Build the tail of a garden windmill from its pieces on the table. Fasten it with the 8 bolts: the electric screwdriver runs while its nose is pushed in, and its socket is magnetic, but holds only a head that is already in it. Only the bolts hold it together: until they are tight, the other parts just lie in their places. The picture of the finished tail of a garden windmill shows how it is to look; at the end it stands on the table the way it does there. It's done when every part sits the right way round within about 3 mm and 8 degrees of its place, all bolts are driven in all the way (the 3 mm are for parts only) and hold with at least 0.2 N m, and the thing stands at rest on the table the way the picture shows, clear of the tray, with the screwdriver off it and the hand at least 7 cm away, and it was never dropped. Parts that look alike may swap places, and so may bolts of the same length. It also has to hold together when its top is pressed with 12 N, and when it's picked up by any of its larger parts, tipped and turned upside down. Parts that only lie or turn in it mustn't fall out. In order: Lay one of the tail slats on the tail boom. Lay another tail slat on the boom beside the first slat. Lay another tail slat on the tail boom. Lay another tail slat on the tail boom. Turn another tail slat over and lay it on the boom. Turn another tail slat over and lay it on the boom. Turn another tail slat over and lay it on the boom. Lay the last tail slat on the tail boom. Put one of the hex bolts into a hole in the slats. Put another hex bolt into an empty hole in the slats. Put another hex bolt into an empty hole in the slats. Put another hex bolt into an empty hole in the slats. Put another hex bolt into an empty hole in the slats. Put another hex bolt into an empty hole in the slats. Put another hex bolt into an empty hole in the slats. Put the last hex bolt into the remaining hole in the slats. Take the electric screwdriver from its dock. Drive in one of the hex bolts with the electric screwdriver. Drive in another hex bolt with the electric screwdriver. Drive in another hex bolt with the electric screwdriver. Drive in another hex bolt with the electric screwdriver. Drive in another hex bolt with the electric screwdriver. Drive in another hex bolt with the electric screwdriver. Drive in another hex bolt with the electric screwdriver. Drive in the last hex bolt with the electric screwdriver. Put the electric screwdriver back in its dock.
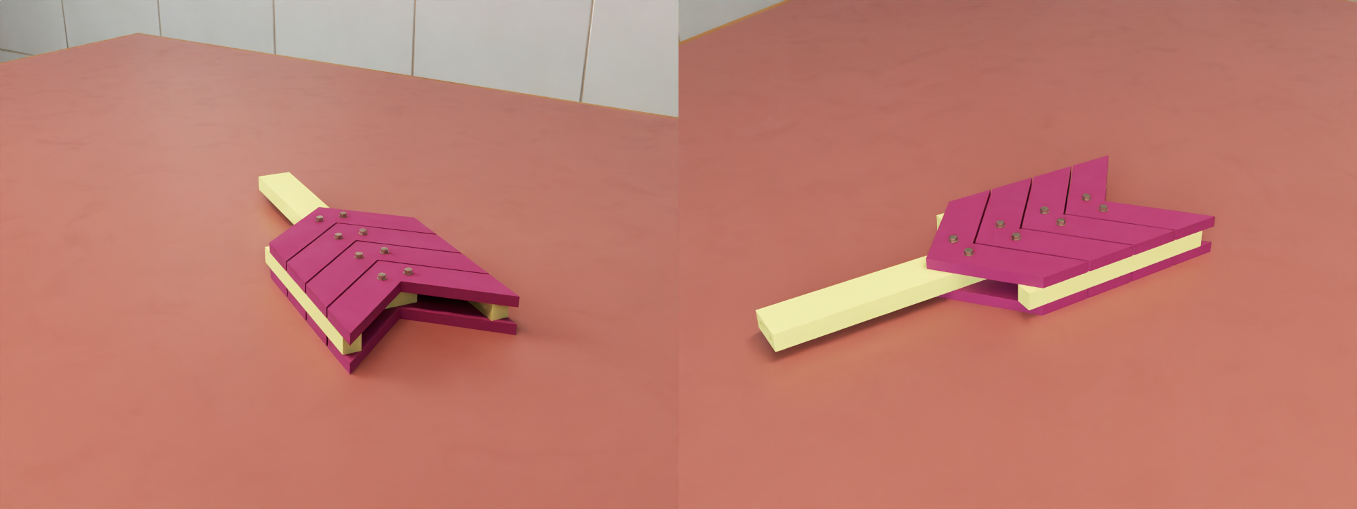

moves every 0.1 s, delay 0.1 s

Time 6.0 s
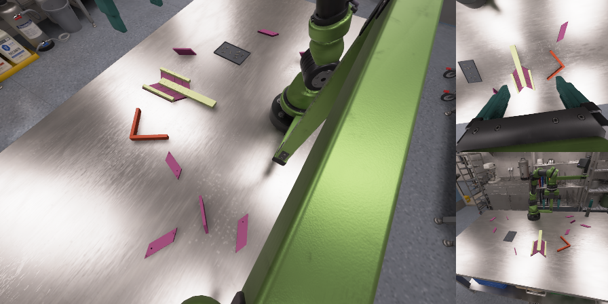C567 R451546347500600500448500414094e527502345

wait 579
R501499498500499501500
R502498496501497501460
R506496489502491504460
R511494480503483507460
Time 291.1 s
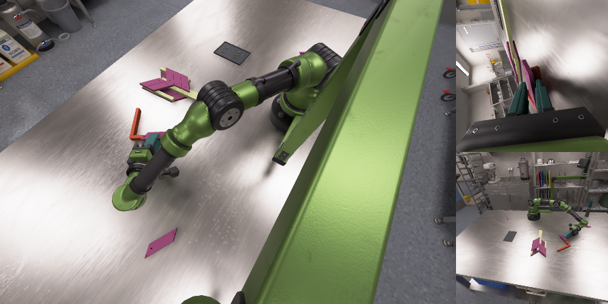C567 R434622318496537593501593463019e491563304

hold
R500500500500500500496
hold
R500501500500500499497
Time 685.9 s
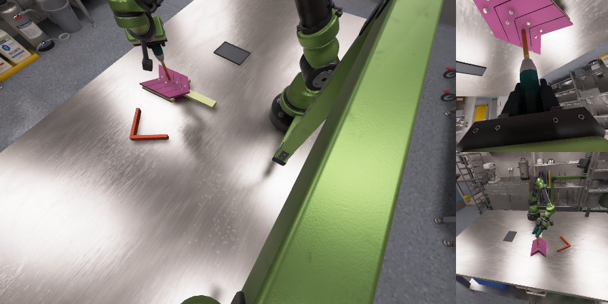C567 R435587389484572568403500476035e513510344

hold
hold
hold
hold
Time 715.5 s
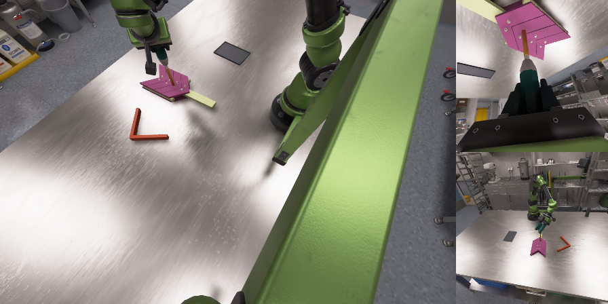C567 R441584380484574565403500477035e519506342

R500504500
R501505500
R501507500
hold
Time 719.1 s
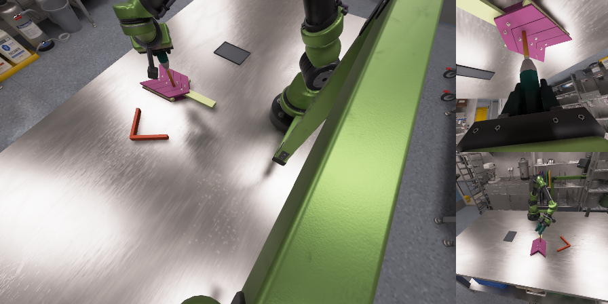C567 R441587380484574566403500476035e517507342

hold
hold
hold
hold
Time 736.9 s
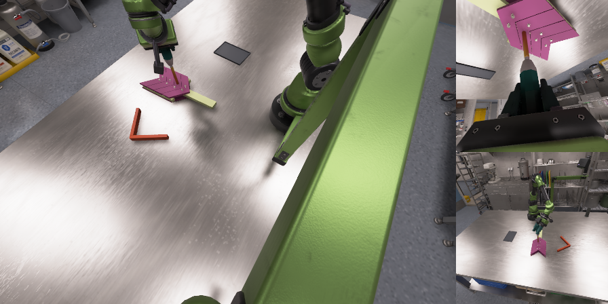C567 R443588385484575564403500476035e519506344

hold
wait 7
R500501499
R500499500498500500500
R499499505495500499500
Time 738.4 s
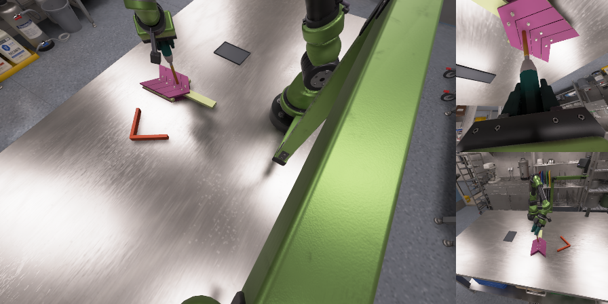C567 R442588389487583554403500476035e519506349

R495507519484500496500
R496507516487500497500
R497504512490500499500
R498498506495500500500
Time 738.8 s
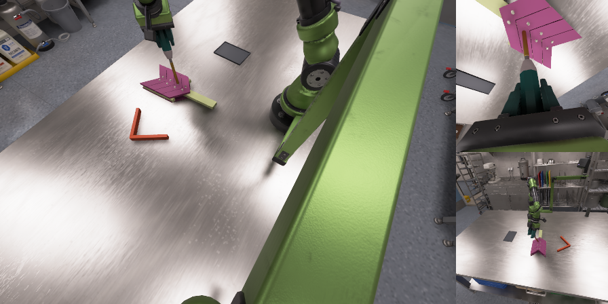C567 R441592396493595532403501476035e514510359

R500491500500500501500
R502486494505500501500
R505484489509500502500
R510485482513500503500
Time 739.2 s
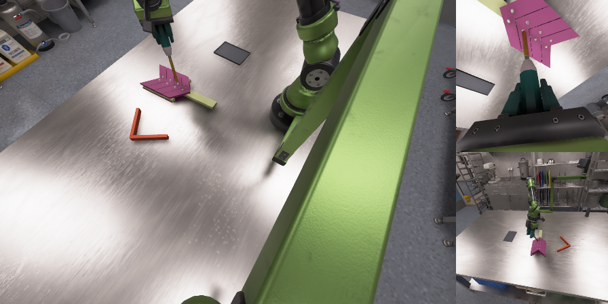C567 R440589397493595530403500476035e515509359

R515487478516500504500
R518490474517500504500
R519493474516500503500
R517496478513501503500
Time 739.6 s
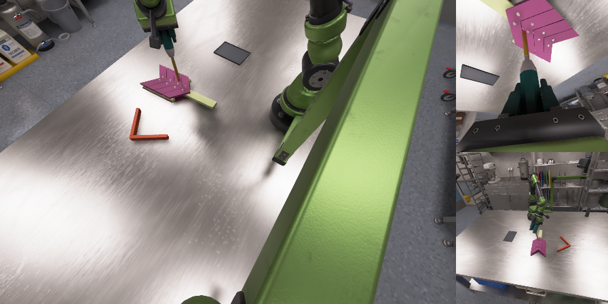C567 R446584388487585550403500476035e524503349

R513498483510501502500
R507500489506500501500
R503501494503500501500
hold
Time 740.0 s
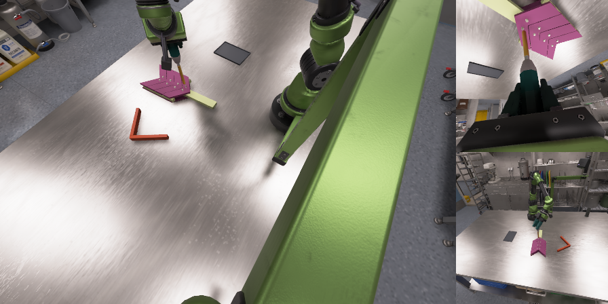C567 R452583381484576563403500476035e528501344

hold
hold
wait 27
R501500499
R502500499499500499500
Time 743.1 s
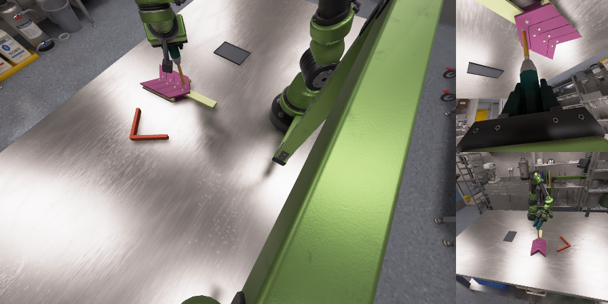C567 R452583380484575564403499476035e528501344

hold
hold
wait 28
R500500500
R500502500
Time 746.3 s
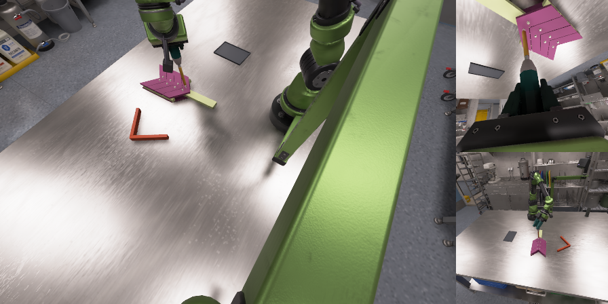C567 R452583380485576563403500476035e529501344

R500504500
R500504500
R500504500
R500504500
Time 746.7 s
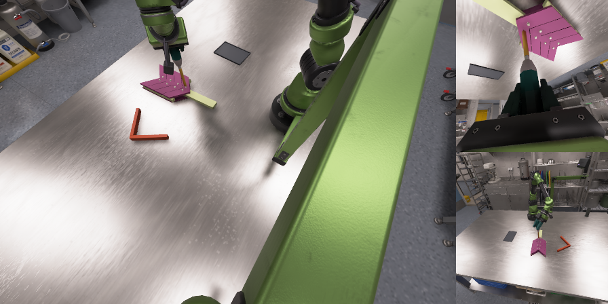C567 R452585380484576563403500476035e528502344

R501505499
R501506499
R501507499
hold
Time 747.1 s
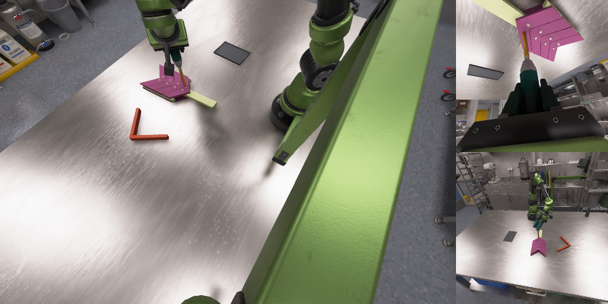C567 R452586380484576564403500476035e527502344

hold
R501506499
hold
hold
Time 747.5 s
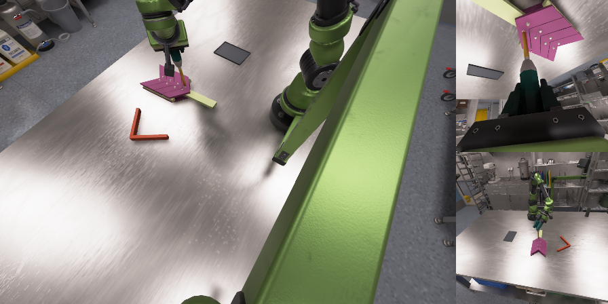C567 R452586380484575564403500476035e527502344

R501507499
hold
hold
hold
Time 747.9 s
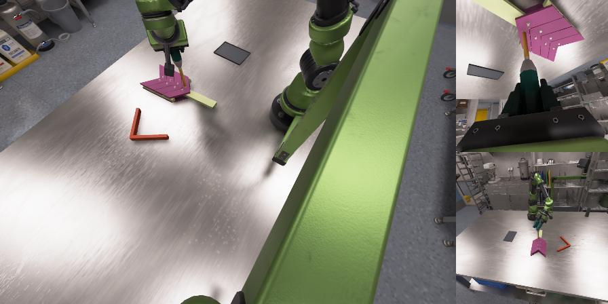C567 R452586380485575564403500476035e527502344

hold
hold
hold
hold
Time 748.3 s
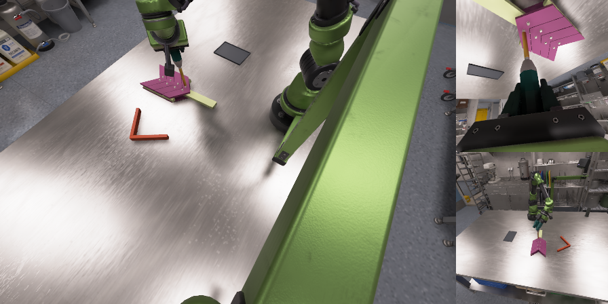C567 R452586381485575564403501476035e527502344

R500508498
hold
hold
hold
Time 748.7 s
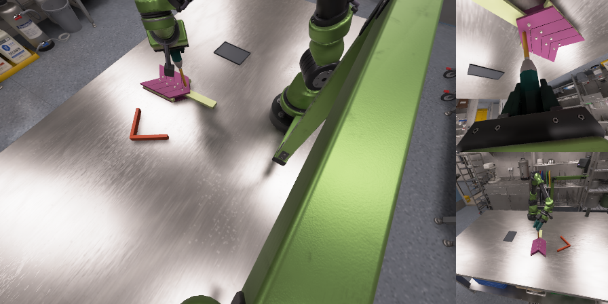C567 R452586380485576564403500476034e527502344

hold
hold
hold
hold
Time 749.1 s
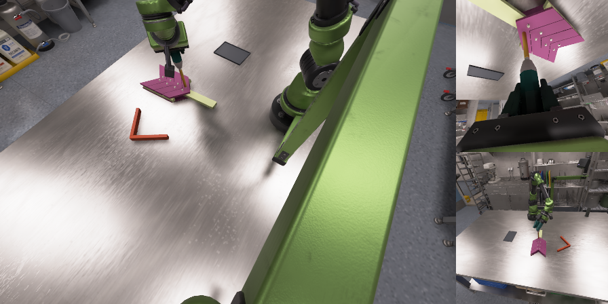C567 R452587380485576564403500476035e527502344

hold
R501505499
hold
hold
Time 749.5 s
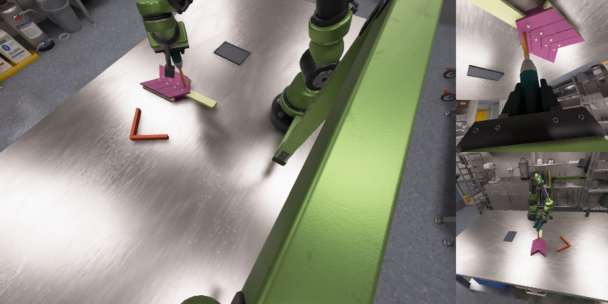C567 R452587380484576564403500476035e527502344

R501505500
hold
hold
hold
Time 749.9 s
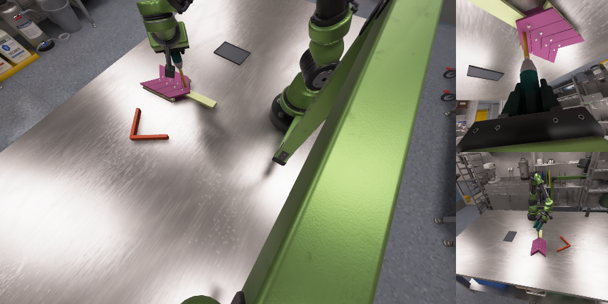C567 R452587380484576563403500476035e527502344

R500505499
hold
hold
R501505500
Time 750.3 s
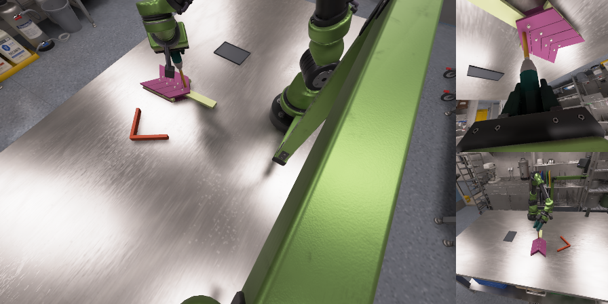C567 R452588380485576564403500476035e526502344

hold
hold
R501505499
hold
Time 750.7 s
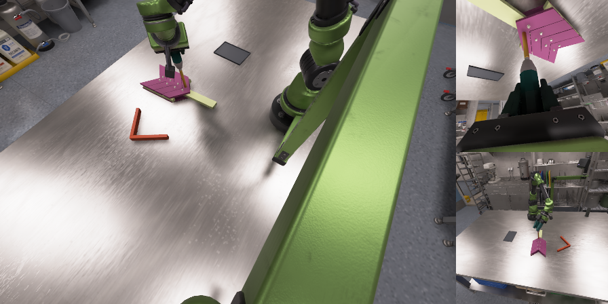C567 R452588380484576563403500476035e526502344

hold
hold
hold
hold
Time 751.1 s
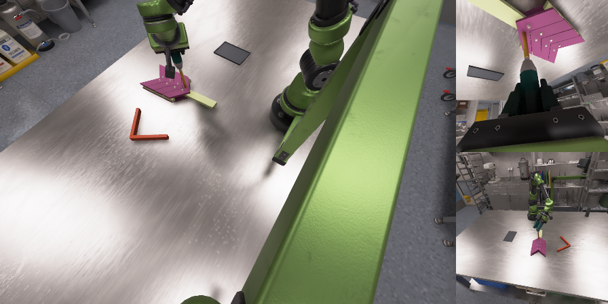C567 R452588380484576564403500476035e526502344

hold
hold
hold
hold
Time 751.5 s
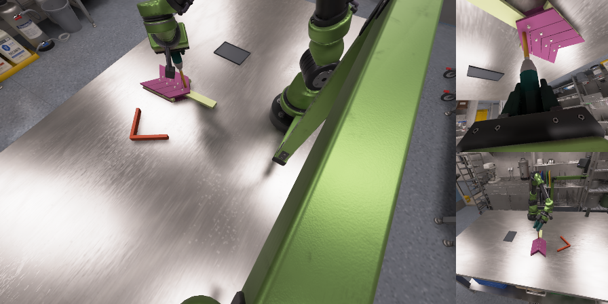C567 R452588380484576564403500476035e526502344

hold
hold
hold
hold
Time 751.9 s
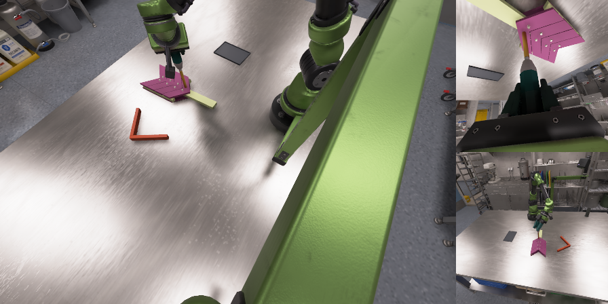C567 R452588380484576564403500476035e526502344

hold
hold
hold
hold
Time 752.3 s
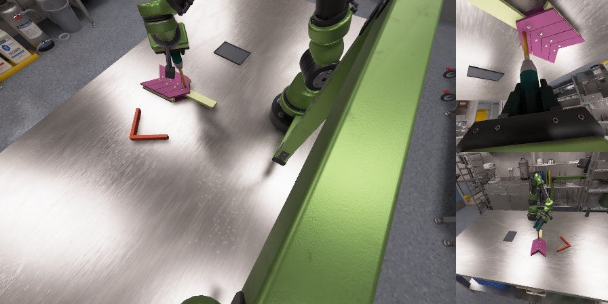C567 R452588380484576564403500476035e526502344

hold
hold
hold
R501504500
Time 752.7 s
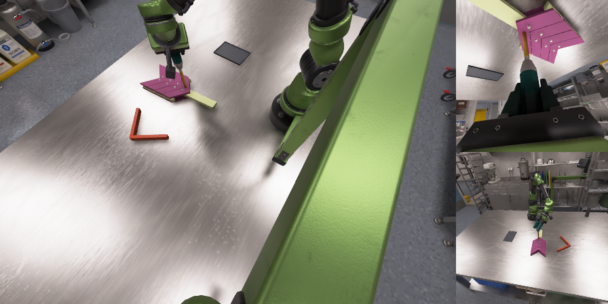C567 R452588380484576563403500475035e526502344

hold
hold
hold
hold
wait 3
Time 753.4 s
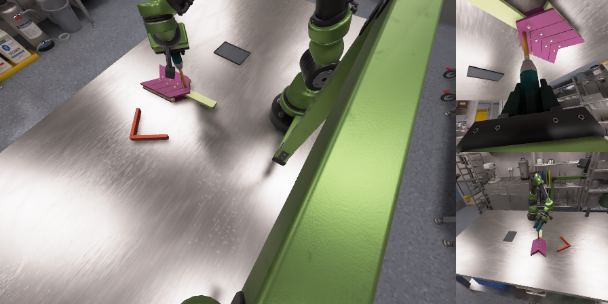C567 R452588380484576563403500476035e526502344

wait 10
R500501499
R500499500499500500500
R499500505496500499500
R497502510491500498500
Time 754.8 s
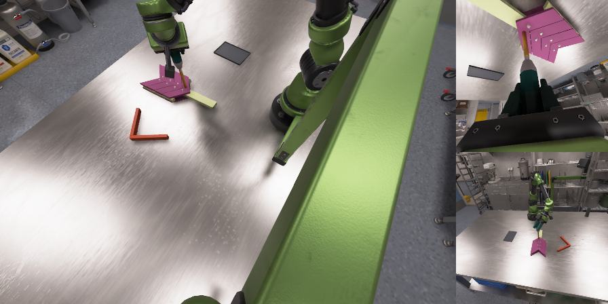C567 R452587380485576563403500476035e527502344

R497504516487501497500
R496506519485500496500
R496507520484500496500
R496508519484500496500
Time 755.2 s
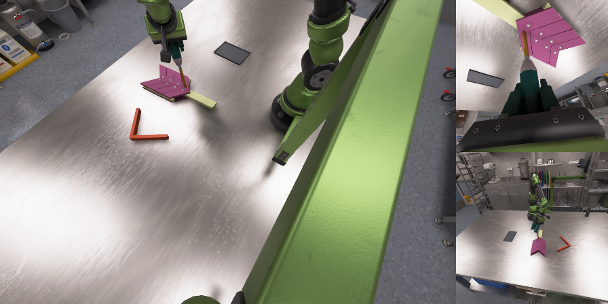C567 R451589386489587548403500476035e525503349

R496507517486500497500
R497505513489500498500
R498498506
R500492499
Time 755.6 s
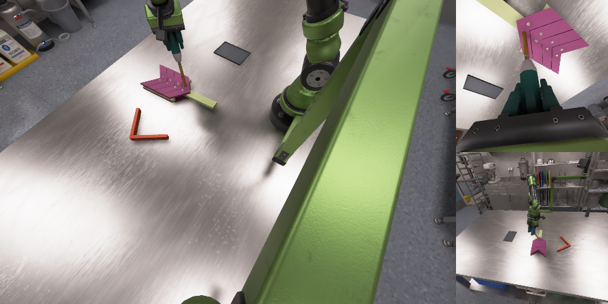C567 R449592393494596527403500477035e521506357

R501487495504499501500
R501484491509500502500
R501485482513500503500
R501488477515500503500
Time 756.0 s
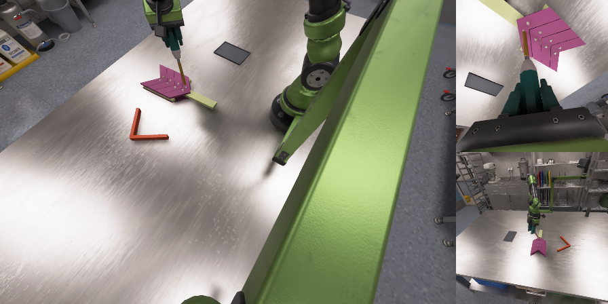C567 R449588391492594532403500476035e523504354

R501491474516500504500
R501492473516500504500
R501494477514500503500
R500497482511501502500
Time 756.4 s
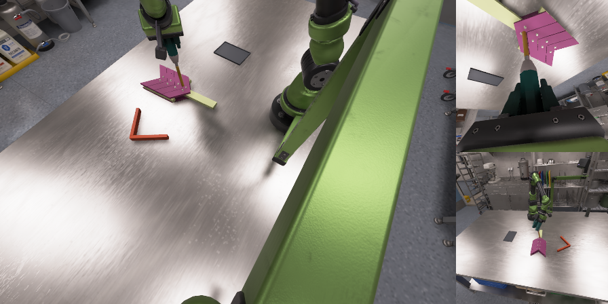C567 R450584381486583553403500476035e527502346

R500500488507500502500
R500501494504500501500
R501501498
hold
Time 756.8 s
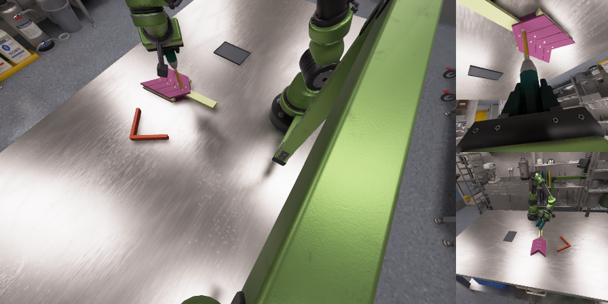C567 R450583375484576563403500476035e527502343

hold
hold
hold
R500499500
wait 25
R500502499
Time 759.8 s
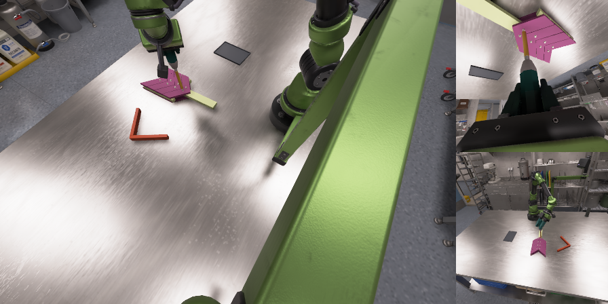C567 R450583375485576563403500476035e527502343

R501504499
R501504499
R500504500
R500504500
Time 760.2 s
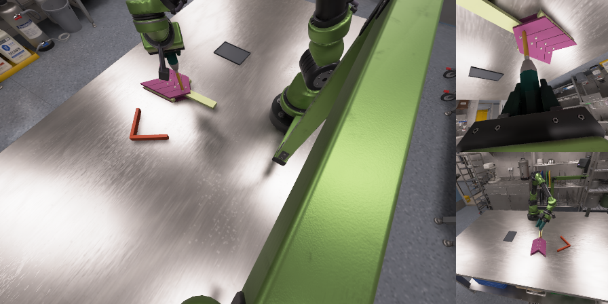C567 R450585375485576563403500476035e526502342

R500504500
R500506499
R501506499
R501506500
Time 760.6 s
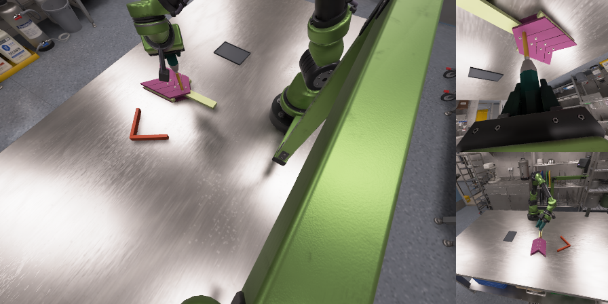C567 R450586375484576563403500476035e525503342

hold
hold
R502506498
R501506498
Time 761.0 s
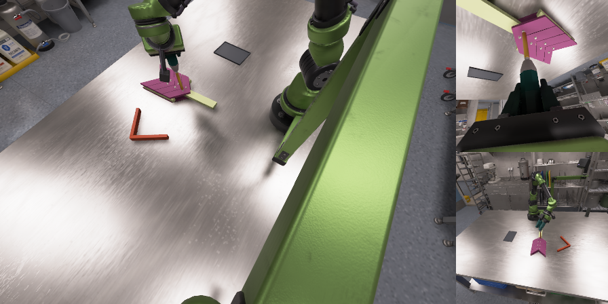C567 R450586375484575564403500476035e525503342

R500507498
hold
hold
hold
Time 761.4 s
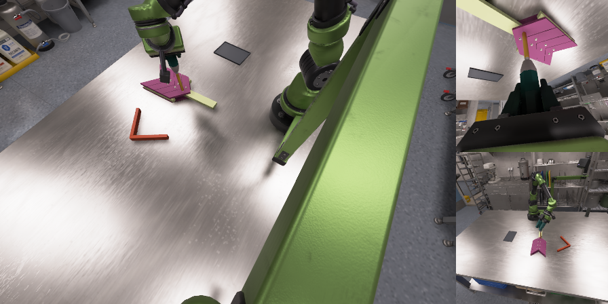C567 R450587375484575564403500476035e525503342

hold
hold
hold
hold
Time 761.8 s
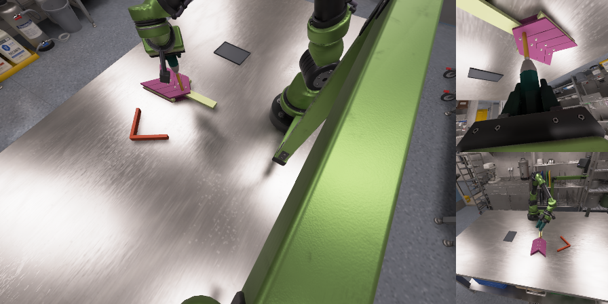C567 R450587375484575564403500476035e525503342

R501505499
hold
hold
hold
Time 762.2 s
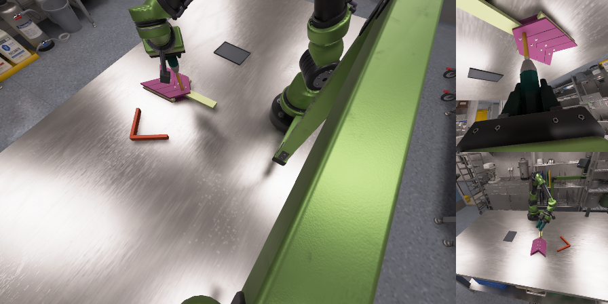C567 R450587375484575564403500476035e525503342

hold
hold
hold
R501505500
